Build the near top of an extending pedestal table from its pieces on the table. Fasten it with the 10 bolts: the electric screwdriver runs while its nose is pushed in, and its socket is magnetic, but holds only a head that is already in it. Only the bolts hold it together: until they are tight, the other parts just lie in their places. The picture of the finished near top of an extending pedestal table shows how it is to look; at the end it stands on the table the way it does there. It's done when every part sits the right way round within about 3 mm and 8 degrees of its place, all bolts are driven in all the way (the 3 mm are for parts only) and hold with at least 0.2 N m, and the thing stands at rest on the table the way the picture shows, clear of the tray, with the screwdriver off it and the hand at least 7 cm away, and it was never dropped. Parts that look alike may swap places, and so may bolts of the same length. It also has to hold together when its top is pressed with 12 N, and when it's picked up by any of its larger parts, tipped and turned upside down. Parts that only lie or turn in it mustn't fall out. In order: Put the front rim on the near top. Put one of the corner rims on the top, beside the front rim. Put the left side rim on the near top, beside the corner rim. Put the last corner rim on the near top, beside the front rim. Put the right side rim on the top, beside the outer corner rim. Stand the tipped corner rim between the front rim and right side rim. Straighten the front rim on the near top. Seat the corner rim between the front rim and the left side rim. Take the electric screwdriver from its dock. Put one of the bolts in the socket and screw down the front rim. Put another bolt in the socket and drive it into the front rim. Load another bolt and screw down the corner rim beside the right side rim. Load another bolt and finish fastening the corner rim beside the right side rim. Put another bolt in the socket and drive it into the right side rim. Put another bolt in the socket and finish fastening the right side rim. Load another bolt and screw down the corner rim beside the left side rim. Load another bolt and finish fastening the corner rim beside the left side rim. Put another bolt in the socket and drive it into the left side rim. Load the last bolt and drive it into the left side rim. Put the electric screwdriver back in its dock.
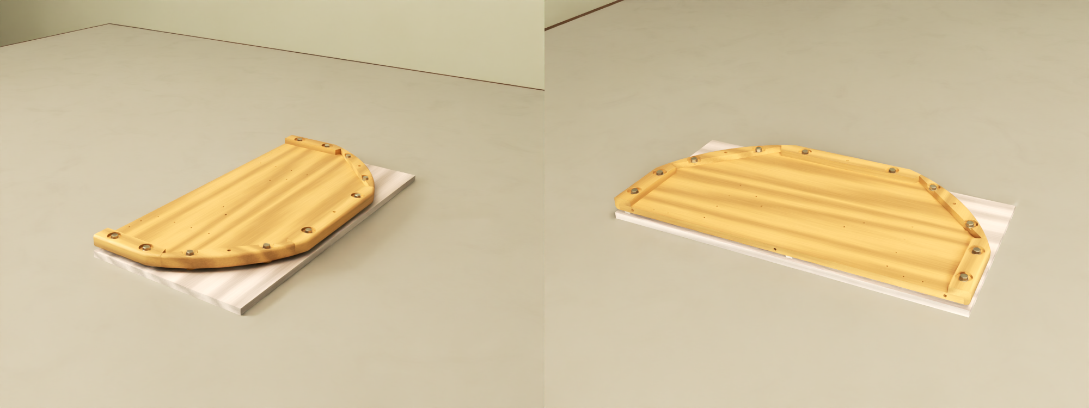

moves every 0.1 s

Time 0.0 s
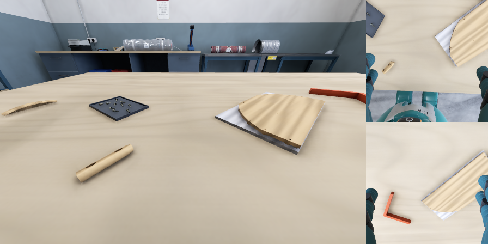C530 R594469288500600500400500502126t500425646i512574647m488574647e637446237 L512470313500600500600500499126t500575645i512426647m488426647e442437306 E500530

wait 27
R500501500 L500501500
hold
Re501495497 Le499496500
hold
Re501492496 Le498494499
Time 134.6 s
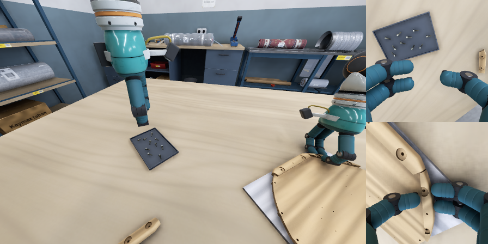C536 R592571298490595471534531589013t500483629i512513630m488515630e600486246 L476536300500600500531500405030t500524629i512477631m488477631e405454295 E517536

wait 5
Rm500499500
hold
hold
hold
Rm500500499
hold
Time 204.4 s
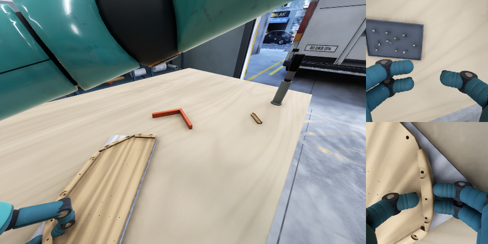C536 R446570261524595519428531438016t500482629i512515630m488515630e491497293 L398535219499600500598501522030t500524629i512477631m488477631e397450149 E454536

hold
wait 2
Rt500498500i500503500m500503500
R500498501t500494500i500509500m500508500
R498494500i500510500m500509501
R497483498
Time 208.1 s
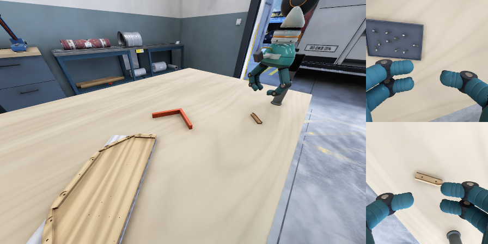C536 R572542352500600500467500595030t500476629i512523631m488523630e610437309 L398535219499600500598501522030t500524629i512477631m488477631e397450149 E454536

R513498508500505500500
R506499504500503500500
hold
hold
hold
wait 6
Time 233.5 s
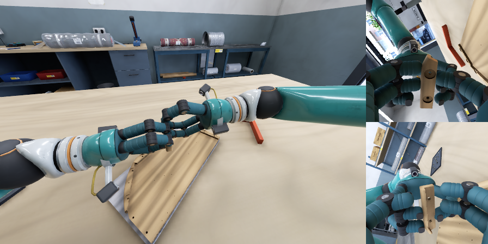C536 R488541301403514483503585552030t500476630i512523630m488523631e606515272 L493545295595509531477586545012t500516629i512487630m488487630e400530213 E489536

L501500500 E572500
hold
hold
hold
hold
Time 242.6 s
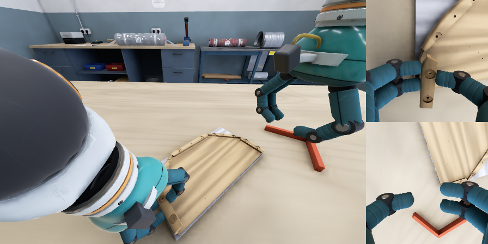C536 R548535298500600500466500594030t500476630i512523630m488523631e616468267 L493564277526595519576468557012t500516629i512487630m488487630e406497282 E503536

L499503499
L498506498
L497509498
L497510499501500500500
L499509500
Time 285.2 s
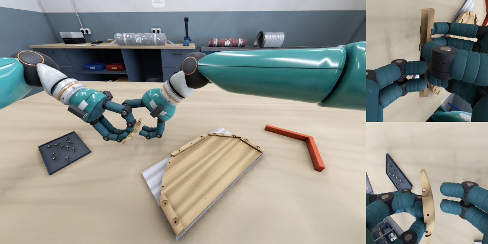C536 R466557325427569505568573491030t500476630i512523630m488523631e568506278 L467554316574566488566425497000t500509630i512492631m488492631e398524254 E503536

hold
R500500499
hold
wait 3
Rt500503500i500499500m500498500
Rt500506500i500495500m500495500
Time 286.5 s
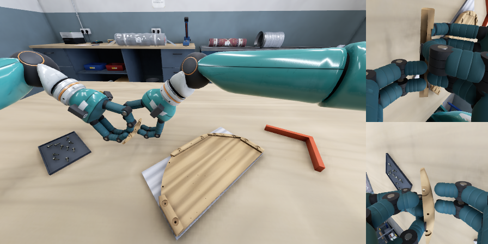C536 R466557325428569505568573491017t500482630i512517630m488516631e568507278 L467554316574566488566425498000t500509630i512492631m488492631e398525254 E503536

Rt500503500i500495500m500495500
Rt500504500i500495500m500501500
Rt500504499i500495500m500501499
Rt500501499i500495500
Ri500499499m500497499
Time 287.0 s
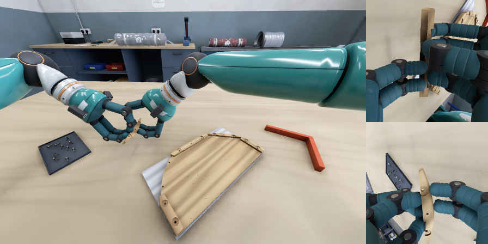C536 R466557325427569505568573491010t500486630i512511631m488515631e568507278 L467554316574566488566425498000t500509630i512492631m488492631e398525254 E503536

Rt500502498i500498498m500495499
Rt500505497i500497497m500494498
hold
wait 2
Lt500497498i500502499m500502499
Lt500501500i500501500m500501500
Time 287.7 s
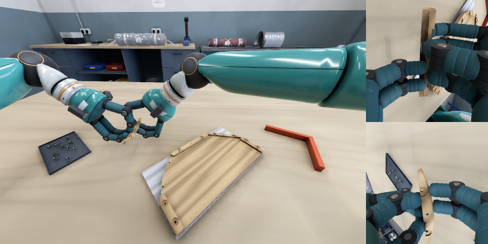C536 R466557325428569505568573491008t500486629i512510630m488513630e568507278 L467554316574566488566425497000t500509630i512492631m488492631e398525254 E503536

Lt500502500i500498500m500498500
Rm500495498 Lt500503500i500497500m500497500
Lt500504500i500495500m500495500
Lt500508500i500492500m500492500
Rt500504498 Lt500513501i500487500m500487500
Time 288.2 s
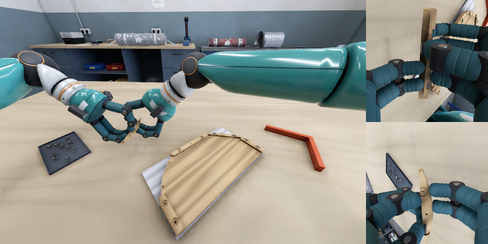C536 R466557325427569505568573491008t500486629i512510630m488512630e568507278 L467554316574566488566425498007t500513630i512489631m488489631e398525254 E503536

hold
Lt500507500
Lt500502499
hold
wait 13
Rt500504499
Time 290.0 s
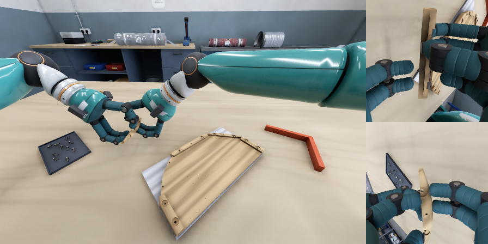C536 R466557325428569505568573491008t500486629i512510630m488512630e568507278 L467554316574566488566425498030t500524630i512477631m488477631e398525254 E503536

hold
hold
Rt500504498
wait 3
Ri500497499
hold
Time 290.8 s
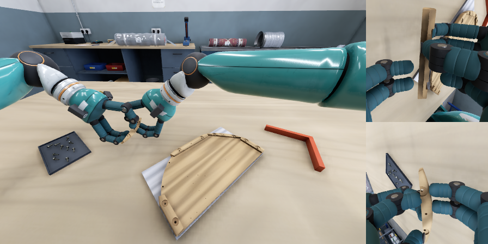C536 R466557325428569505568573491008t500486630i512510630m488512630e568507278 L467554316574566488566425498030t500524630i512477631m488477631e398525254 E503536

hold
R502499500 L498499501
R506495499 L494495501
R510491498502498498500 L488489501501501500500
R511492494509490494500 L478483501502502503500
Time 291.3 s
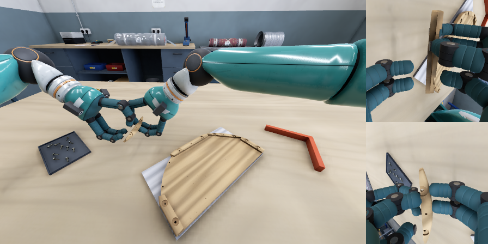C536 R469555325428570505569572493008t500486630i512510630m488512630e571505278 L464552317574566488566425497030t500524630i512477631m488477631e397523254 E503536

R511494491516482491500 L471480500504503507500
R508497488519476488500 L471482495508506513500
R507500487521473486500 L473486489511510518500
R506501486520471486500 L473487487511511520500
R506501486518470486500 L474487487510512520500
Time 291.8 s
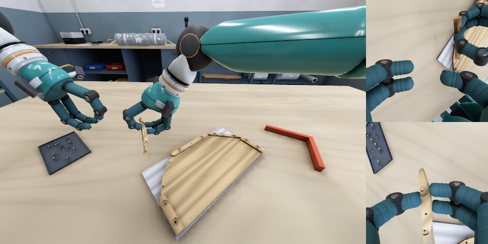C536 R474554318444583503573548548008t500486630i512510630m488512630e572497282 L448543313553585492581447476030t500524630i512477631m488477631e385513254 E503536

R507502486517468486500e493480509 L474488487509513520500
R507502486516467487500 L475490487508513520500e483474500
R507501487514467487500 L476489488507513520500e482466502
R506500487512467487500 L478489488506512520500e484466503
R506501486510466487500 L481492490504511517500e488470503
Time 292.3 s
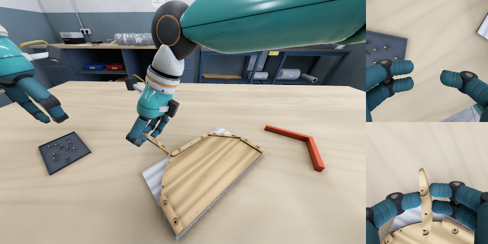C536 R478555311466594501534512593008t500486630i512510630m488512630e568487286 L433537307515599498586486450030t500524630i512477631m488477631e376497254 E503536

R506502485509465486500 L484495492503509513500e491475502
R507501486507464487500 L488495495502506509500
R507502486505464487500 L493498497500503505500
R507501488504464487500 L498499499500501502500
R507501488502464488500
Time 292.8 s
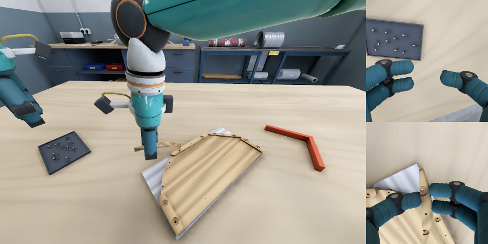C536 R482556304489599499475498597008t500486630i512510630m488512630e559480289 L427535304500600500581500442030t500524630i512477631m488477631e373489255 E503536

R507502487500464488500 L500500500
R506502486498464487500e478490500
R505502486496464488500m500496498
R506503486494464488500
R506504485493464488500
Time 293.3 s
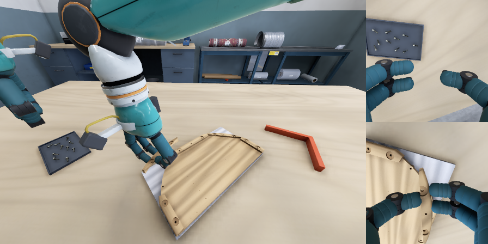C536 R486557296514599496420513558008t500486630i512510630m488512630e548477288 L427535304500600500581500442030t500524630i512477631m488477631e373489255 E503536

R505505486492467489500
R503511490493477492500
R501515495496486495500
R501514497498493498500
R501510499
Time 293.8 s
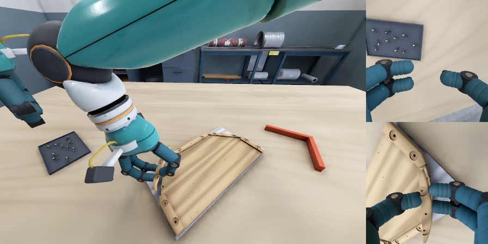C536 R489563291531595495406531514008t500486630i512510630m488512630e540480286 L428535304500600500581500442030t500524630i512477631m488477631e373489255 E503536

hold
hold
R499500500
hold
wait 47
R500504500500499500500
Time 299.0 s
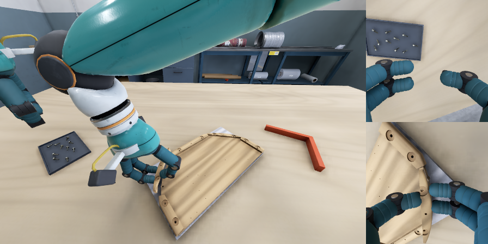C536 R488564291530595495406531514008t500486630i512510630m488512630e540481286 L428535304500600500581500442030t500524630i512477631m488477631e373489255 E503536

R500509501501497499500e495501498
R499511502501497499500
R499509502
R500507500
hold
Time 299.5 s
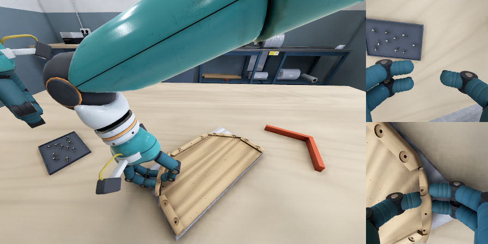C536 R488569291532595497406532512008t500486630i512510630m488512630e538483285 L428535304500600500581500442030t500524630i512477631m488477631e373489255 E503536

R500500500
hold
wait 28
R500501500500500498500
R500502501499500497500
R501502501
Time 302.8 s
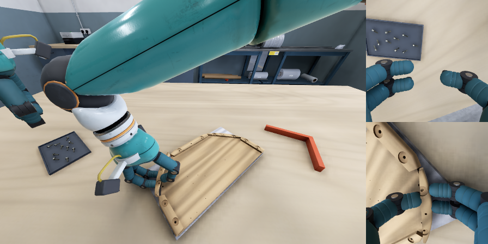C536 R486569288533594497406533511008t500486630i512510630m488512630e534483281 L425535301500600500582500442030t500524630i512477631m488477631e371489251 E503536

R502502500500500499500
R502502500
R501503500t500505497i500496498m500496499
Rt500503498
R502502501
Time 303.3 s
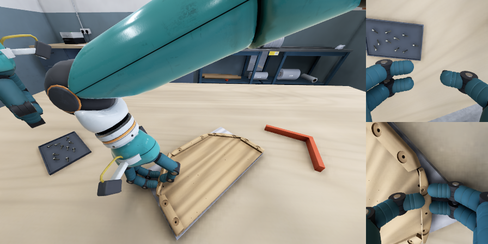C536 R489570291534594497407534511002t500490628i512509630m488509629e536484284 L428535304500600500581500442030t500524630i512477631m488477631e373489255 E503536

Rt500502499
Rm500497499
hold
Ri500496498
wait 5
Rt500502500
L500500500
hold
Rm500496499
Ri500495498
hold
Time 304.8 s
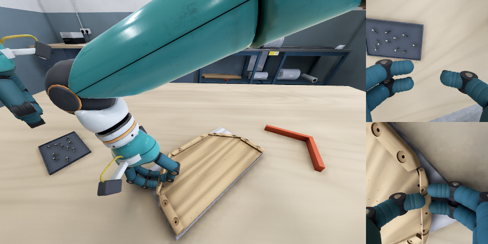C536 R489570291534594497407534511002t500490628i512509630m488509629e536484284 L428535304500600500581500442030t500524630i512477631m488477631e373489255 E503536

Rt500503499
hold
R503502500
hold
hold
Rm500496498
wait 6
Ri500495497
hold
hold
hold
Rt500502500
hold
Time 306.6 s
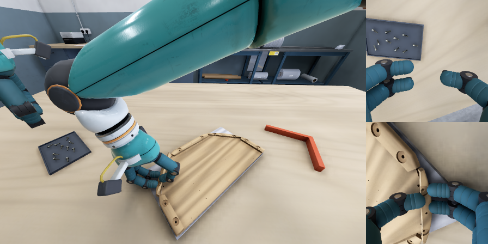C536 R489570291534594497407534511001t500490628i512508630m488509630e537484284 L427535304500600500581500442030t500524630i512477631m488477631e373489254 E503536

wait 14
Ri500494497
hold
hold
hold
hold
hold
hold
Rm500495498
hold
hold
hold
hold
hold
hold
hold
hold
hold
hold
hold
Ri500494496
hold
hold
hold
hold
hold
Rm500495497
hold
hold
Rt500501500
hold
hold
hold
hold
hold
hold
Rt500502501
hold
hold
hold
hold
hold
hold
R503502500
R504501500t500501500i500495497m500496498
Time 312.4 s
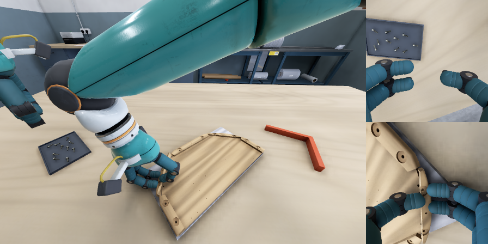C536 R489570291534594497407534511001t500490628i512508630m488509630e536484284 L427535304500600500581500442030t500524630i512477631m488477631e373489254 E503536

R505501500i500498499m500499499
R505501501t500498500i500504501m500503501
R504500501t500497500i500504501m500506501
R504499501t500499500i500502501m500503501
R503499500t500497500i500503500m500504501
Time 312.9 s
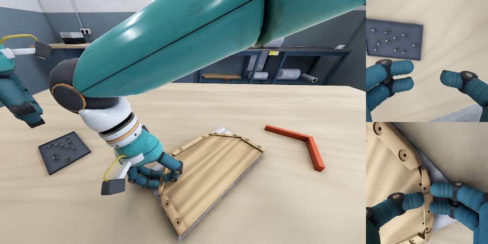C536 R490570291534594497407535511007t500488629i512512630m488511630e538484285 L428535304500600500581500442030t500524630i512477631m488477631e373489254 E503536

R503500500t500496500i500503500m500504500
Ri500503500m500505500
hold
R500500499m500503501
hold
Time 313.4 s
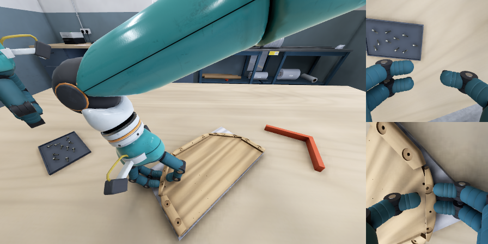C536 R491570291534594497407535512014t500484629i512515630m488515630e539484285 L427535304500600500581500442030t500524630i512477631m488477631e373489254 E503536

R500500500m500501501
hold
hold
hold
Rm500500501
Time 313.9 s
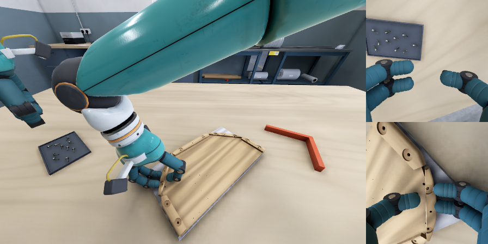C536 R491569291534594497407535512015t500484629i512516630m488516630e539484285 L427535304500600500581500442030t500524630i512477631m488477631e373489254 E503536

hold
Rm500499500
Rm500499500
hold
Rm500499500
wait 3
Rm500498499
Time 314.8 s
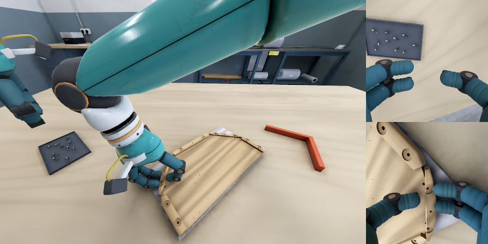C536 R491569291534594497407535511015t500484629i512516630m488516631e539484285 L427535304500600500581500442030t500524630i512477631m488477631e373489254 E503536

hold
hold
hold
hold
hold
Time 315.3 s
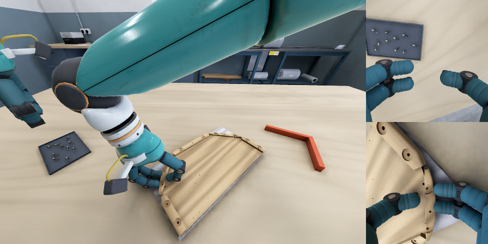C536 R491569291534594497407535511015t500484629i512516630m488515630e539484285 L427535304500600500581500442030t500524630i512477631m488477631e373489254 E503536

hold
Rm500499500
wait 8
Rm500499501
hold
hold
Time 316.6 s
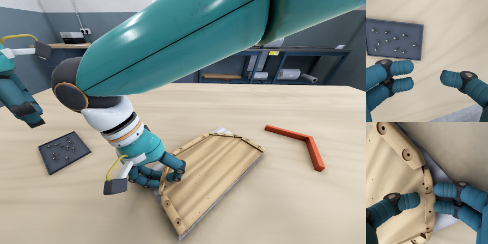C536 R491569291534594497407535511015t500484629i512516630m488515630e539484285 L427535304500600500581500442030t500524630i512477631m488477631e373489254 E503536

hold
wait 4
Rm500500499
hold
hold
hold
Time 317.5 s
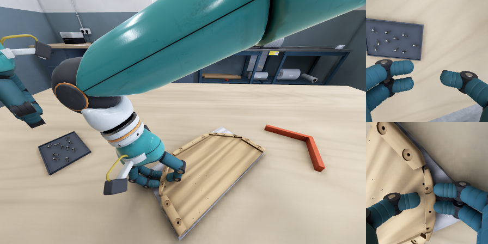C536 R491569291534594497407535511015t500484629i512516630m488515630e539484285 L427535304500600500581500442030t500524630i512477631m488477631e373489254 E503536

Rm500500501
hold
hold
hold
hold
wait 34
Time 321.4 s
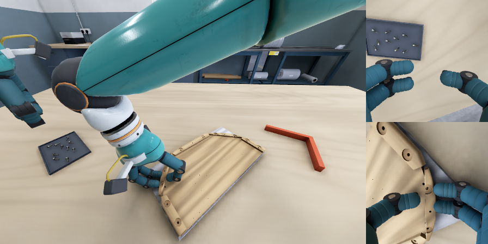C536 R491569291534594497407535511015t500484629i512516630m488515630e539484285 L427535304500600500581500442030t500524630i512477631m488477631e373489254 E503536

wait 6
R500500500
R499499500
R499498500
R500498500m500500499
R501498500
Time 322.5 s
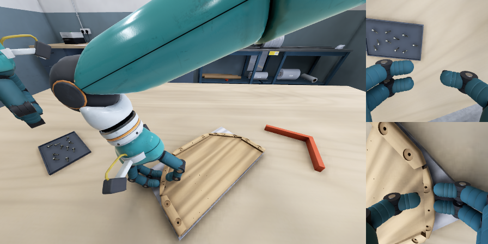C536 R491569291535594497407535511015t500484629i512516630m488515631e539483285 L427535304500600500581500442030t500524630i512477631m488477631e373489254 E503536

R501498500
hold
hold
hold
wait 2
Rm500499500
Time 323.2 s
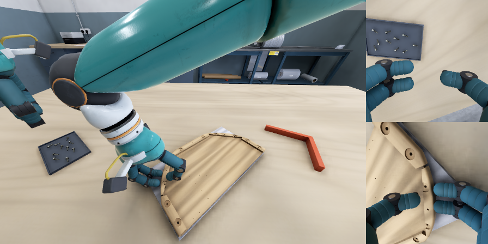C536 R491568291534594497407535512015t500484629i512516630m488515630e539483285 L427535304500600500581500442030t500524630i512477631m488477631e373489254 E503536

Rm500499501
hold
Rm500500501
hold
hold
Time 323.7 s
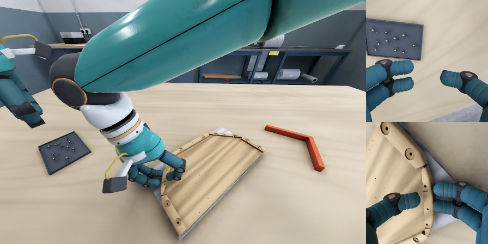C536 R491568291534594497407535512014t500484629i512516630m488515631e539483285 L427535304500600500581500442030t500524630i512477631m488477631e373489254 E503536

hold
hold
hold
Rm500501499
hold
hold
hold
hold
Rt500500501m500500501
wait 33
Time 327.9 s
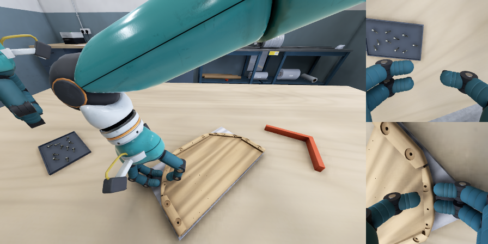C536 R491568291534594497407535511015t500483630i512516630m488516631e539483285 L427535304500600500581500442030t500524630i512477631m488477631e373489254 E503536

R499500501500500501500
R498500501500500503500
R499499502501500506500
R500499504501500509500
R501499505501501511500
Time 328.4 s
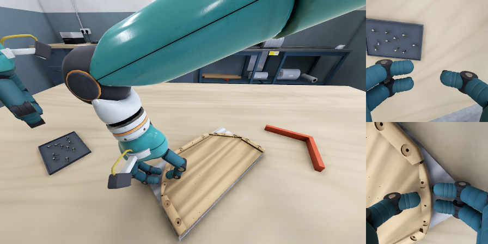C536 R490568293524597498404524512015t500484630i512516630m488515631e544482286 L428535304500600500581500442030t500524630i512477631m488477631e373489254 E503536

R502500506501501514500
R502499505501501515500
R503499505502500515500e532498503
R502500505502500513500
R502501504501501509500
